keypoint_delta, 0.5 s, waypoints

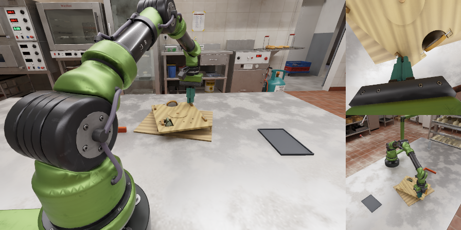R 80 257 709, 1 100 2, -93 0 36, 5. Camera 314, -1 43 90, 100 1 0

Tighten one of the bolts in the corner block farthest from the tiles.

R500516499494500497503500494
